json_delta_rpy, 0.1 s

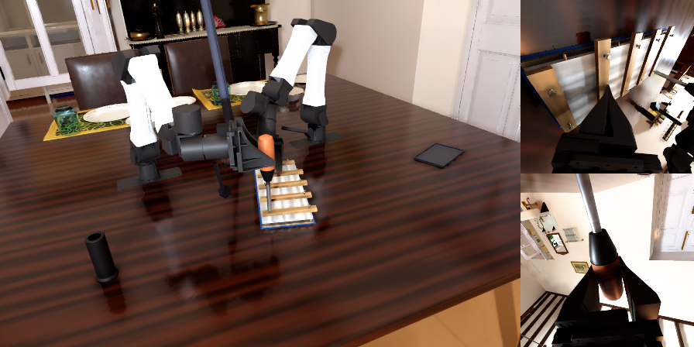R 454 -40 168, 32 95 -1, -95 32 0, 37. L 269 62 39, 58 -33 -74, 64 -37 67, 0. Camera 1188 -324 542, -84 29 -46, 36 93 -7

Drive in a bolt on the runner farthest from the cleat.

{"right": {"grip": 0.36}, "left": {"grip": 0.01}}
